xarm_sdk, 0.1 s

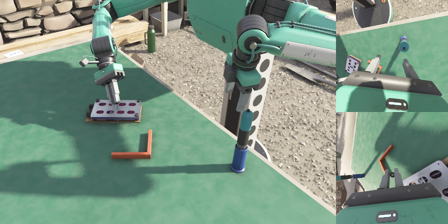R 591 4 883, 20 70 -68, 44 -68 -58, 14. L 393 387 1028, -7 -17 -98, 31 93 -18, 66. Base. Camera 975 886 1527, -46 -66 -59, -82 57 0
right.set_servo_cartesian([590.9, 4.4, 883.5, -139.6, -26.7, 11.9])
right.set_gripper_position(110)
left.set_servo_cartesian([392.7, 387.2, 1028.2, -169.4, -0.8, 161.4])
left.set_gripper_position(509)
base.move(0.0, 0.0, 0.0)

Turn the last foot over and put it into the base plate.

right.set_servo_cartesian([606.5, -14.0, 876.2, -149.0, -32.9, 29.4])
right.set_gripper_position(73)
left.set_servo_cartesian([378.0, 415.5, 1035.8, -177.9, -0.4, 168.1])
